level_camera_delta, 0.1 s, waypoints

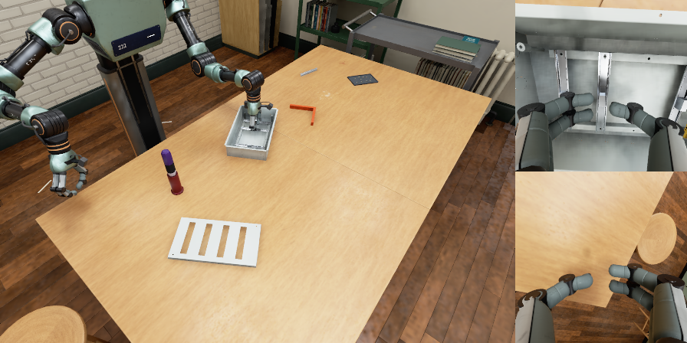R -600 740 621, 2 95 -31, -18 -30 -94, 20, tips 0 -19 129, 12 18 131, -12 18 131. L -21 847 1100, 1 100 2, -19 3 -98, 19, tips 0 19 129, 12 -17 131, -12 -17 130. Base. Camera 877, -1 72 69, 100 1 0

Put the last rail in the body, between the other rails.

R500500501500501499499t500501500i500500500m500500500 L499436501488500487499i500500500m500500500 B500500500
